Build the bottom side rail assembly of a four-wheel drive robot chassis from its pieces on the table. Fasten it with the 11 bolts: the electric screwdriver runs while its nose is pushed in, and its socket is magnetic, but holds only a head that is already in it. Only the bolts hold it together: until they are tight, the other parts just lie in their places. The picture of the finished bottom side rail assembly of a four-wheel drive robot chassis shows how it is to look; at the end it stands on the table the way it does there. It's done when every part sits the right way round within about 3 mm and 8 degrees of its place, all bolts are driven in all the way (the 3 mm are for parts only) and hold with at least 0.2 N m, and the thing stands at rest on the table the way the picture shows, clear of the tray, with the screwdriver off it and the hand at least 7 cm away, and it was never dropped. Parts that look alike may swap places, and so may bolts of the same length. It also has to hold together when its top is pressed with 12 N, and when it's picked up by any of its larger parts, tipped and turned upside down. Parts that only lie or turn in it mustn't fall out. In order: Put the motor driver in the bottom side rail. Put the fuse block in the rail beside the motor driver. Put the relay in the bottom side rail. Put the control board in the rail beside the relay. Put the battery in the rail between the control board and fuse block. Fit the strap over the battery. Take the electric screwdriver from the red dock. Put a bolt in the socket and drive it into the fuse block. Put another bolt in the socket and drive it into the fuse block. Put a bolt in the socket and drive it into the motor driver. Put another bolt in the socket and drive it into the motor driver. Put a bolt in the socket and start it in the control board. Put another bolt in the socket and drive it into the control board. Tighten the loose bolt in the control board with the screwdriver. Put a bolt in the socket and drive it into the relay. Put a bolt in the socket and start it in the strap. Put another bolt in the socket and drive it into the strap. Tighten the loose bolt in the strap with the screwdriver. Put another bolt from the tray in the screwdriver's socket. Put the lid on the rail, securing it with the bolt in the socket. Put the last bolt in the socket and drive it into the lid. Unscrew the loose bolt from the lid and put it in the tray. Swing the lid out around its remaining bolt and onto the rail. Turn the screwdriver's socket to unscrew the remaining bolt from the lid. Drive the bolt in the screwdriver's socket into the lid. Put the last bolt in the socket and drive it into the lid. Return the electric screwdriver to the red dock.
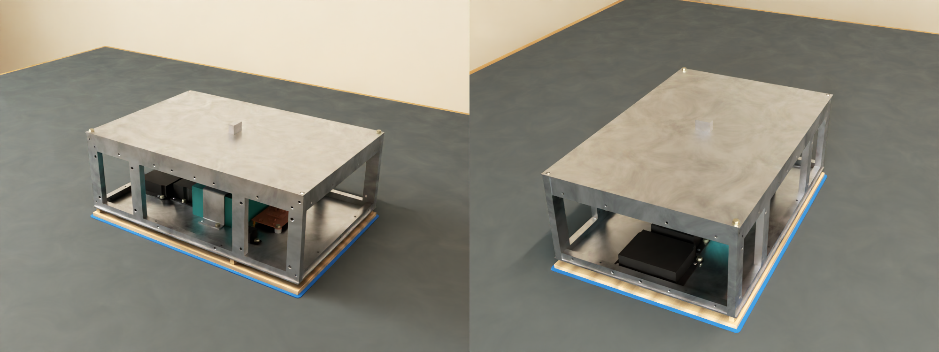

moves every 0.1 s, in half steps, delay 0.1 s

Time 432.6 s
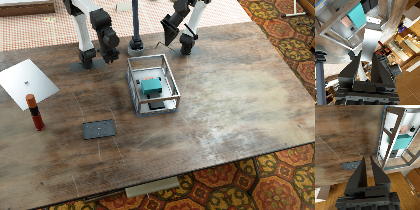C551 R463782536517597482591491540016 L537763556439565454484434427032

R428542443511516519500 L495520439529480522500
R437542457510514512500 L492526445531480518500
R454532470508510506500 L486534448534480513500
R471522481507506504500 L480540454536482509500
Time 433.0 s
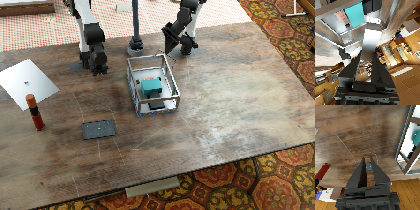C551 R449790524503599487596501530016 L537766545436565458504449414032

R487512491 L473546460537482503500
R495506497 L470552467537482498500
R498502499 L469558473536484491506
L465562480536484487500
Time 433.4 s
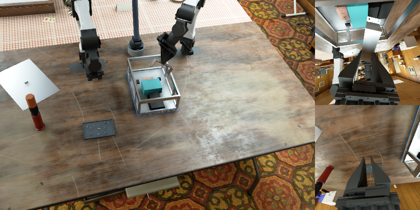C551 R446793522501599490596502527016 L533775537439572467517470406032

L462566487533486479500
L463568493530488475500
L468568497527490469500
L473564500523492467500
